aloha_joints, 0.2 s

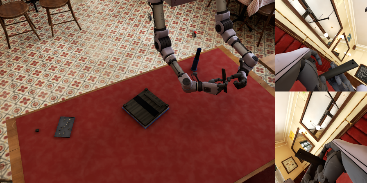R joints 16 -1 63 116 -57 -38, 555 -1 248, 5 100 7, 94 -7 33, 9, tips 15 29 108, 22 61 110, 5 45 63, -12 43 55, -28 40 51. L joints 24 3 56 105 -64 -35, 570 34 230, -8 -99 -11, -94 11 -33, 20, tips 15 -22 109, 23 -70 109, 5 -43 74, -11 -40 66, -27 -37 59. Torso joints 589. Base. Camera 1107 -861 1205, -57 28 -77, 44 90 0
[0.416, 0.058, 0.969, 1.839, -1.115, -0.605, 0.20, 0.015, -0.022, 0.109, 0.023, -0.070, 0.109, 0.005, -0.043, 0.074, -0.011, -0.040, 0.066, -0.027, -0.037, 0.059, 0.285, -0.016, 1.093, 2.019, -0.994, -0.658, 0.10, 0.015, 0.029, 0.108, 0.022, 0.061, 0.110, 0.005, 0.045, 0.063, -0.012, 0.043, 0.055, -0.028, 0.040, 0.051, 0.589, 0.000, 0.000, 0.000]

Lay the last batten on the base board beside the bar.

[0.417, 0.060, 0.966, 1.843, -1.118, -0.606, 0.21, 0.015, -0.022, 0.109, 0.023, -0.070, 0.109, 0.005, -0.043, 0.074, -0.011, -0.040, 0.066, -0.027, -0.037, 0.059, 0.285, -0.015, 1.094, 2.019, -0.994, -0.657, 0.00, 0.017, 0.045, 0.101, 0.021, 0.045, 0.100, 0.005, 0.045, 0.063, -0.012, 0.042, 0.056, -0.027, 0.040, 0.051, 0.589, 0.000, 0.000, 0.000]
